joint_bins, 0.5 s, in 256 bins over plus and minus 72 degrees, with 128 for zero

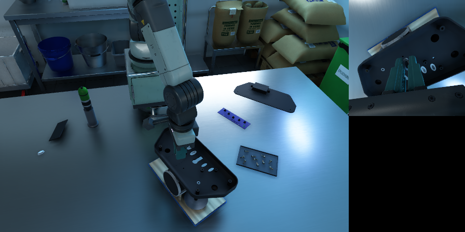R joints 15 39 25 110 -26 37 -68, 456 1 940, -1 -1 -100, -100 -7 1, 11. Camera 883 -113 1517, -70 16 -69, 20 98 2

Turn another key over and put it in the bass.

115 138 132 121 118 129 118 21
